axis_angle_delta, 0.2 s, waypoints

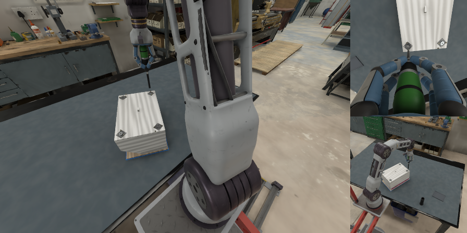R 843 -141 324, 1 1 -100, 49 87 1, 4, tips 18 -10 145, 18 10 145, -18 12 145, -18 -12 145. Base. Camera 292 138 570, 53 -45 -72, -65 -76 0

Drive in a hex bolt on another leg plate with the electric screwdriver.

position: 0.8 -0.5 -0.3; rotation: -0.42 -0.91 0.01 0.3; gripper: 0.0; thumb: -0.4 2.5 -1.6; index: 0.5 -3.6 -2.5; middle: 0.5 -3.9 -2.7; ring: 0.5 3.8 -2.7
base: 0.0 -0.1 0.0
